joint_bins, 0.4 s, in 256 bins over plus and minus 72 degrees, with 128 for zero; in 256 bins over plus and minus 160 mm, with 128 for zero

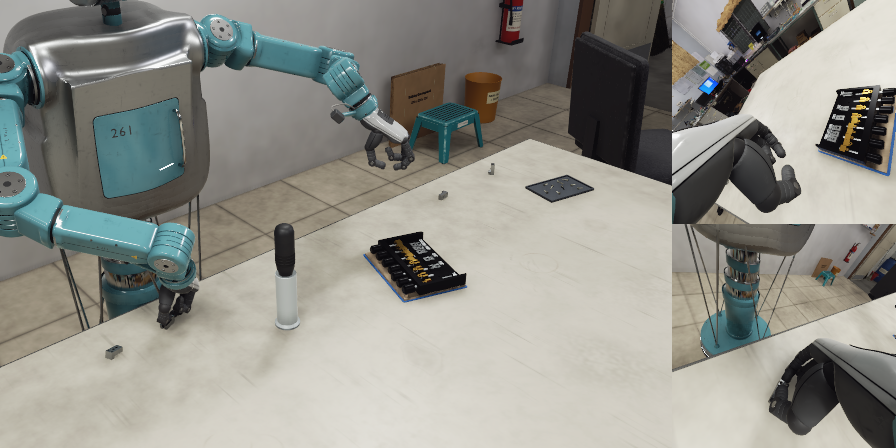R joints 75 25 -83 69 96 -84 -72, 469 -147 0, -10 -32 -94, -47 85 -24, 0, tips 19 37 105, 19 58 106, 6 44 64. L joints 51 66 -39 118 40 -95 76, 500 401 161, 0 0 -100, -77 -64 0, 7, tips 18 -32 106, 18 -63 108, 6 -44 75. Torso joints 254. Base. Camera 1511 -653 823, -66 58 -48, 66 75 0

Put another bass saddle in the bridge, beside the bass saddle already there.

130 129 129 131 129 126 131 1 128 128 128 128 128 128 128 128 128 128 128 128 128 128 128 128 18 128 128 128 128 128 128 128 128 128 128 128 128 128
